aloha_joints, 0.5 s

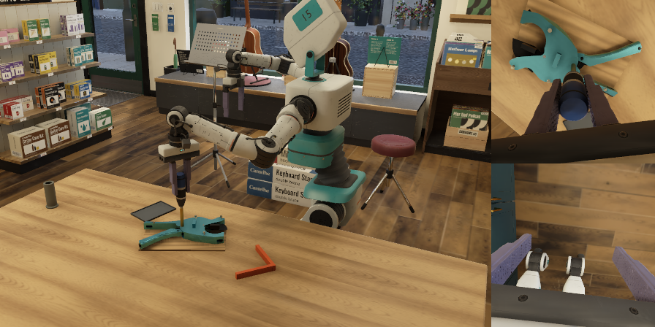R joints 103 18 -84 81 -79 102 -115, 485 -65 253, 0 0 -100, -1 -100 0, 128. L joints -35 77 59 84 76 -112 -47, 287 651 177, 0 0 -100, 48 87 0, 35. Torso joints 311. Base. Camera -594 1847 868, 43 -82 -37, -88 -47 1
[-0.616, 1.345, 1.038, 1.472, 1.330, -1.957, -0.820, 0.27, 1.795, 0.322, -1.458, 1.418, -1.384, 1.782, -2.007, 1.00, 0.311, 0.000, 0.000, 0.000]

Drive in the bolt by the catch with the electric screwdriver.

[-0.405, 1.297, 0.898, 1.470, 1.251, -2.008, -0.844, 0.19, 1.798, 0.317, -1.457, 1.411, -1.383, 1.785, -2.009, 1.00, 0.310, 0.000, 0.000, 0.000]
